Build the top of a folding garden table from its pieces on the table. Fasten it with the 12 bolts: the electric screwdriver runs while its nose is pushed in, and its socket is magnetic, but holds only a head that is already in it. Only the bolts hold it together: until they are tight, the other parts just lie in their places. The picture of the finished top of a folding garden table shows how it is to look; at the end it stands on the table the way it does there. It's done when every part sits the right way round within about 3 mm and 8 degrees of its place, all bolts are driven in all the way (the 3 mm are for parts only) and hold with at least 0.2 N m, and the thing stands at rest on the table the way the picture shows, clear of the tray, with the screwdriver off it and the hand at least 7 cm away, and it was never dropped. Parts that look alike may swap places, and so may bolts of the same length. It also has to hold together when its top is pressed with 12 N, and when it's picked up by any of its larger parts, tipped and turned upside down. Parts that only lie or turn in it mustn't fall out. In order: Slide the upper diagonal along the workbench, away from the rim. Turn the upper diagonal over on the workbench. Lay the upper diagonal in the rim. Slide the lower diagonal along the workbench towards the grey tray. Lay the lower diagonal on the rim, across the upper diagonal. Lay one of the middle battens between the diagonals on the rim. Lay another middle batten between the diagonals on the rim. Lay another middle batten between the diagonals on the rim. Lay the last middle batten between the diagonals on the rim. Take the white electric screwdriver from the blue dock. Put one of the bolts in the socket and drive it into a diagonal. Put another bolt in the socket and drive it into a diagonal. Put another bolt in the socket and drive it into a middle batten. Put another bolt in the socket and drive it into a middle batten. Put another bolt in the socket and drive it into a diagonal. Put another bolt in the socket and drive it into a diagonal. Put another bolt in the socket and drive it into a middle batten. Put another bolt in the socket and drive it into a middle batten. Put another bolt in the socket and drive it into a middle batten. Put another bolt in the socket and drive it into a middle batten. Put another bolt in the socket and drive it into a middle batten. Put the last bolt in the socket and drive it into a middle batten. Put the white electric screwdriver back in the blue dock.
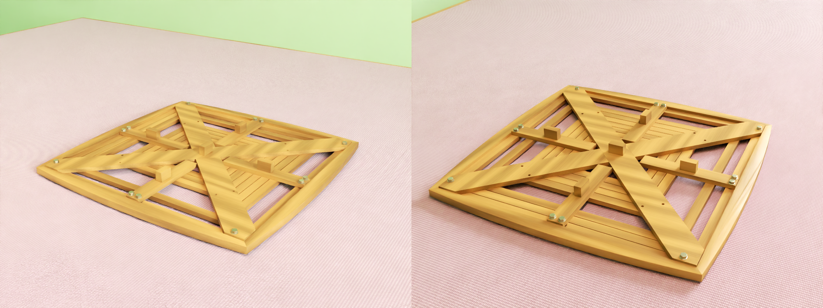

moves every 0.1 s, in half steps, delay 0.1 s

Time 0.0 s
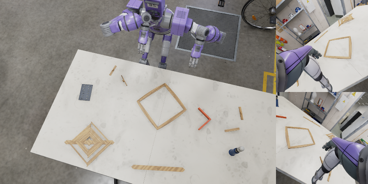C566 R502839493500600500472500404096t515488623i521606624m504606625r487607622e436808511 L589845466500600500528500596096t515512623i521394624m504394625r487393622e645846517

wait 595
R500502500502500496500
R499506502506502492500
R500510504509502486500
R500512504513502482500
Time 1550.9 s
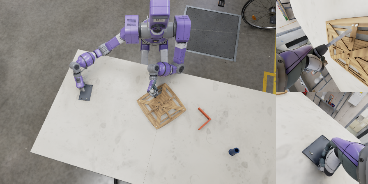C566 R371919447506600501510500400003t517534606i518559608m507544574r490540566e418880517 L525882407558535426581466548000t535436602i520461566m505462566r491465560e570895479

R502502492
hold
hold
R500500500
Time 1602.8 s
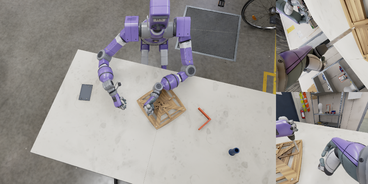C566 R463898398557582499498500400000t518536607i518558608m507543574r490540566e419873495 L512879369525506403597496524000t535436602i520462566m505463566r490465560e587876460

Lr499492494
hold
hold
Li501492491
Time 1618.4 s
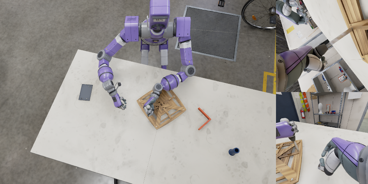C566 R463898398557582499498500400000t518536607i518558608m507543574r490540566e419873495 L512881369524506403597496524000t535436602i520461567m505462566r490465560e587877460

L504500502m500492494
hold
L499500502
L497500501
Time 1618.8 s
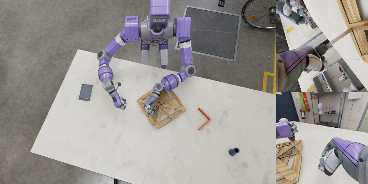C566 R463898398557582499498500400000t518536607i518558608m507543574r490540566e419873495 L512881369524506403597496524000t535436602i520461567m505462566r490465560e587877460

L497500501
hold
L498500499
hold
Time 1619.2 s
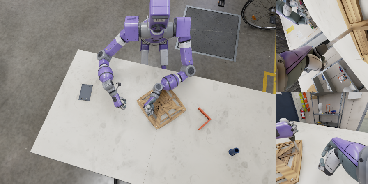C566 R463898398557582499498500400000t518536607i518558608m507543574r490540566e419873495 L512881369524505403597496524000t535436602i520461567m505462566r490465560e587877460

hold
L500500500r499492494
Li501492490
hold
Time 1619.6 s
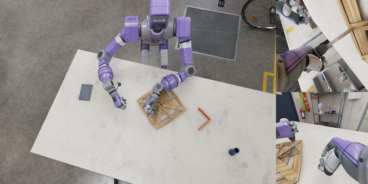C566 R463898398557582499498500400000t518536607i518558608m507543574r490540566e419873495 L512881369524505403597496524000t535436602i520461567m505462566r490465560e587877460

Lm501492493e465556541
hold
hold
hold
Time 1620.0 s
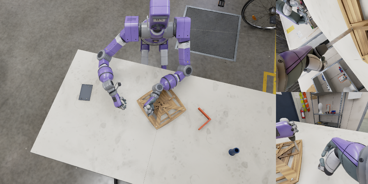C566 R463898398557582499498500400000t518536607i518558608m507543574r490540566e419873495 L512881369524506403597496524000t535436602i520462566m506462566r490465560e582884465

hold
Li501492491m500492494
hold
hold
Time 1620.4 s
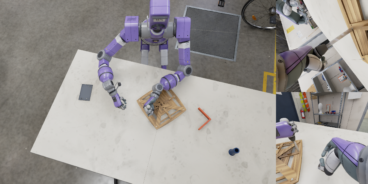C566 R463898398557582499498500400000t518536607i518558608m507543574r490540566e419873495 L512881369525506403597496524000t535436602i520461567m506462566r490465560e582884465

hold
Lm499492493
hold
hold
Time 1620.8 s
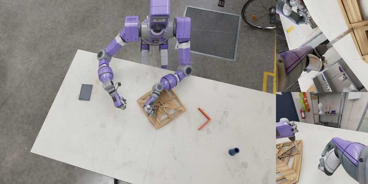C566 R463898398557582499498500400000t518536607i518558608m507543574r490540566e419873495 L512881369524506403597496524000t535436602i520461567m505462566r490465560e582884465

Lr500492494
hold
hold
hold
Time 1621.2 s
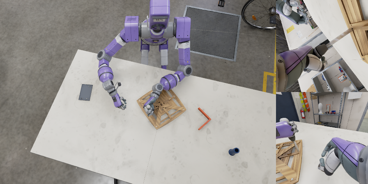C566 R463898398557582499498500400000t518536607i518558608m507543574r490540566e419873495 L512881369525506403597496524000t535436602i520461567m505462566r491465560e582884465

hold
Lm500492494
hold
hold
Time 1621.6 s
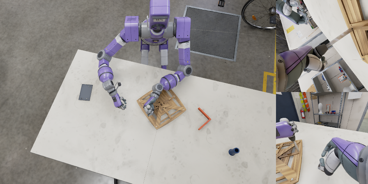C566 R463898398557582499498500400000t518536607i518558608m507543574r490540566e419873495 L512881369525506403597496524000t535436602i520461567m505462566r491465560e582884465

hold
hold
hold
hold
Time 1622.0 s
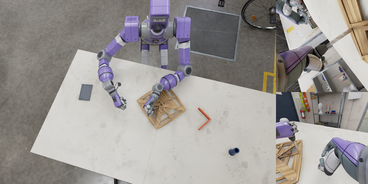C566 R463898398557582499498500400000t518536607i518558608m507543574r490540566e419873495 L512881369525506403597496524000t535436602i520461567m505462566r491465560e582884465

hold
Lm501492493
Lr499493494
hold
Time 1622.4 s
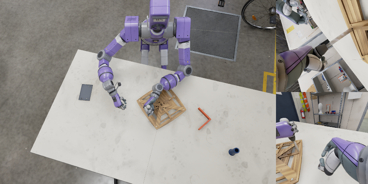C566 R463898398557582499498500400000t518536607i518558608m507543574r490540566e419873495 L512881369525506403597496524000t535436602i520461567m506462566r491465560e582884465

hold
hold
Li500492491m500492494
hold
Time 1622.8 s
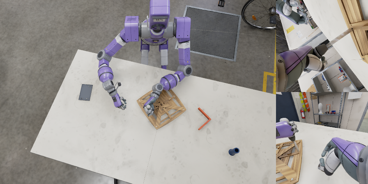C566 R463898398557582499498500400000t518536607i518558608m507543574r490540566e419873495 L512881369525506403597496524000t535436602i520461567m506462566r490465560e582884465

hold
hold
Li501492491m499492493
hold
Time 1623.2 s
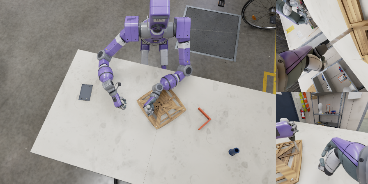C566 R463898398557582499498500400000t518536607i518558608m507543574r490540566e419873495 L512881369525506403597496524000t535436602i520461567m506462566r490465560e582884465

hold
hold
hold
hold
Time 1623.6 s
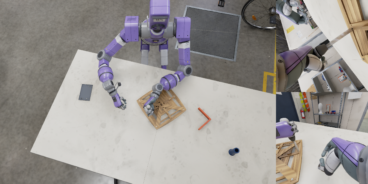C566 R463898398557582499498500400000t518536607i518558608m507543574r490540566e419873495 L512881369525506403597496524000t535436602i520461567m505462566r490465560e582884465

hold
hold
hold
Lm501492494
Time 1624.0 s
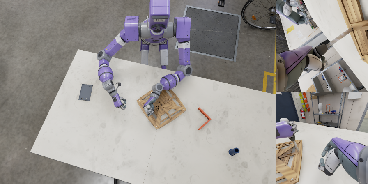C566 R463898398557582499498500400000t518536607i518558608m507543574r490540566e419873495 L512881369525506403597496524000t535436602i520461567m505462566r490465560e582884465

hold
hold
hold
hold
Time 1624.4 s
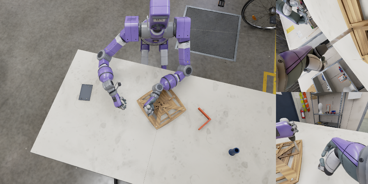C566 R463898398557582499498500400000t518536607i518558608m507543574r490540566e419873495 L512881369525506403597496524000t535436602i520461567m506462566r490465560e582884465

hold
hold
hold
Lm499492493
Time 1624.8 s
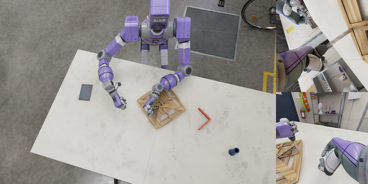C566 R463898398557582499498500400000t518536607i518558608m507543574r490540566e419873495 L512881369524506403597496524000t535436602i520461567m506462566r490465560e582884465

Li501492491
hold
hold
hold
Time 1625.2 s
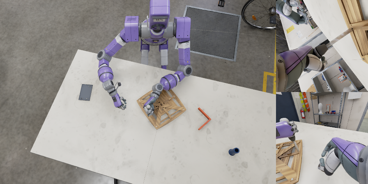C566 R463898398557582499498500400000t518536607i518558608m507543574r490540566e419873495 L512881369525506403597496524000t535436602i520461567m505462566r490465560e582884465

hold
hold
Lm500492494
L501500498
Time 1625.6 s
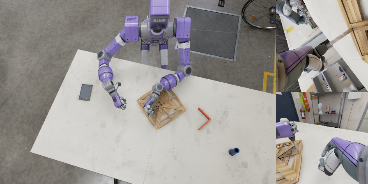C566 R463898398557582499498500400000t518536607i518558608m507543574r490540566e419873495 L512881369525506403597496524000t535436602i520461567m505462566r490465560e582884465

L501498498
L502498496
Lr500493493
L503496499
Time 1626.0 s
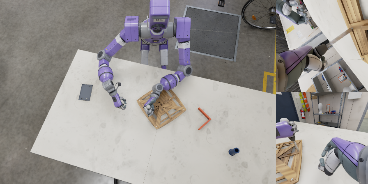C566 R463898398557582499498500400000t518536607i518558608m507543574r490540566e419873495 L512881368525506403597496524000t535436602i520461567m505462566r490465560e582883465

L502496501m501492493
L501498503
hold
L497500501i501492491
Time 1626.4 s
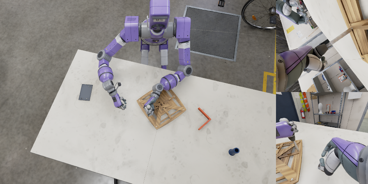C566 R463898398557582499498500400000t518536607i518558608m507543574r490540566e419873495 L512881369525505403597496524000t535436602i520461567m506462566r491465560e583884466

hold
L496502500r499492494
L498502499m499492494
L499502497
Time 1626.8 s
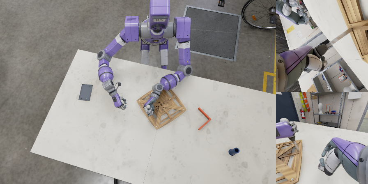C566 R463898398557582499498500400000t518536607i518558608m507543574r490540566e419873495 L512881369524505403597496524000t535436602i520461567m506462566r491465560e582884465

hold
L502502496
L503500499
hold
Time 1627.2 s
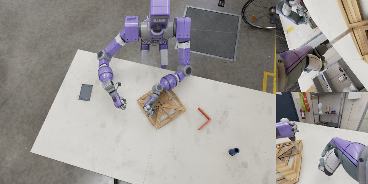C566 R463898398557582499498500400000t518536607i518558608m507543574r490540566e419873495 L512881368524506403597496524000t535436602i520461567m505462566r491465560e582883465

hold
L499500502
hold
L500500500
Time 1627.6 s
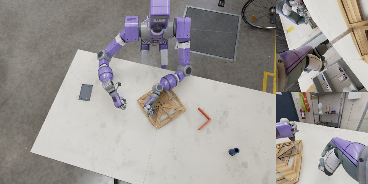C566 R463898398557582499498500400000t518536607i518558608m507543574r490540566e419873495 L512881369525506403597496524000t535436602i520461567m505462566r491465560e582884465

hold
Le474528527
hold
hold
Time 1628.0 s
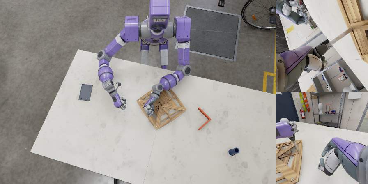C566 R463898398557582499498500400000t518536607i518558608m507543574r490540566e419873495 L512881369524506403597496524000t535436602i520461567m505462566r490465560e579887469

hold
hold
hold
hold
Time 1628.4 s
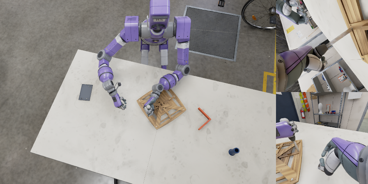C566 R463898398557582499498500400000t518536607i518558608m507543574r490540566e419873495 L512881369525506403597496524000t535436602i520461567m505462566r490465560e579887469

hold
Lm501492493
hold
hold
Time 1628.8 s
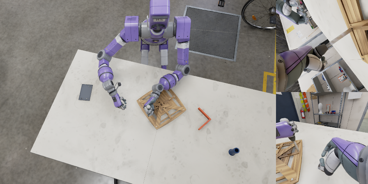C566 R463898398557582499498500400000t518536607i518558608m507543574r490540566e419873495 L512881369524506403597496524000t535436602i520461567m506462566r491465560e579887469

hold
hold
hold
Lm499492494
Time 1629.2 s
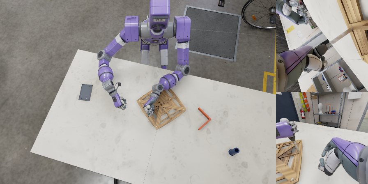C566 R463898398557582499498500400000t518536607i518558608m507543574r490540566e419873495 L512881369524506403597496524000t535436602i520461567m506462566r491465560e579887469

Lr499493494
hold
hold
hold
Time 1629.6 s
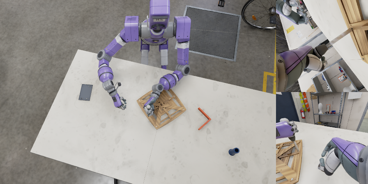C566 R463898398557582499498500400000t518536607i518558608m507543574r490540566e419873495 L512881369525506403597496524000t535436602i520461567m505462566r490465560e579887469

hold
hold
hold
hold
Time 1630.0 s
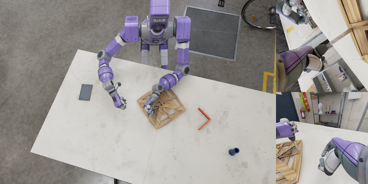C566 R463898398557582499498500400000t518536607i518558608m507543574r490540566e419873495 L512881369525506403597496524000t535436602i520461567m505462566r490465560e579887469

hold
hold
hold
hold
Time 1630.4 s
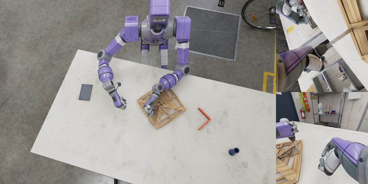C566 R463898398557582499498500400000t518536607i518558608m507543574r490540566e419873495 L512881369525506403597496524000t535436602i520461567m505462566r490465560e579887469

hold
Lm501493493
hold
hold
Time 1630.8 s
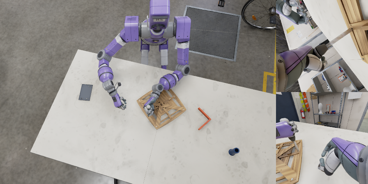C566 R463898398557582499498500400000t518536607i518558608m507543574r490540566e419873495 L512881369525506403597496524000t535436602i520461567m506462566r490465560e579887469

hold
hold
hold
Lm500492494
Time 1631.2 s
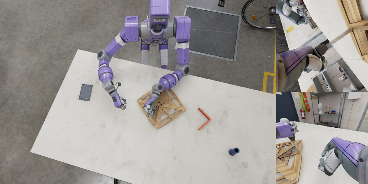C566 R463898398557582499498500400000t518536607i518558608m507543574r490540566e419873495 L512881369524506403597496524000t535436602i520461567m506462566r490465560e579887469

hold
Li500492491m499492494
hold
hold
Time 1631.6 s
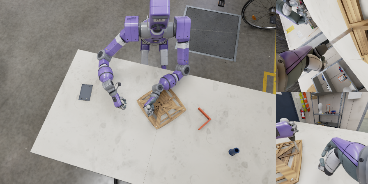C566 R463898398557582499498500400000t518536607i518558608m507543574r490540566e419873495 L512881369525506403597496524000t535436602i520461567m505462566r490465560e579887469

hold
hold
Li501492491
hold
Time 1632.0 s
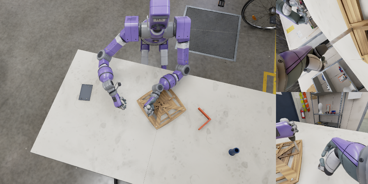C566 R463898398557582499498500400000t518536607i518558608m507543574r490540566e419873495 L512881369525506403597496524000t535436602i520461567m505462566r490465560e579887469

hold
hold
hold
hold
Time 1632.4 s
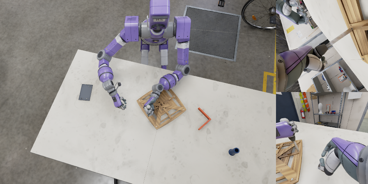C566 R463898398557582499498500400000t518536607i518558608m507543574r490540566e419873495 L512881369525506403597496524000t535436602i520461567m505462566r490465560e579887469

hold
Lm501493493r500493493
hold
hold
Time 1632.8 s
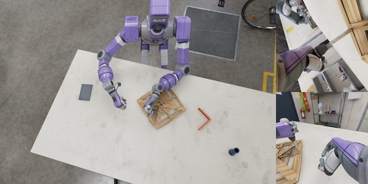C566 R463898398557582499498500400000t518536607i518558608m507543574r490540566e419873495 L512881369525506403597496524000t535436602i520461567m506463566r491465560e579887469

hold
hold
hold
hold
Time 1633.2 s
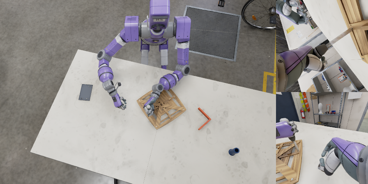C566 R463898398557582499498500400000t518536607i518558608m507543574r490540566e419873495 L512881369524506403597496524000t535436602i520461566m506463566r491465560e579887469

Li501492491m499492494
hold
Lr499492494
L500502500
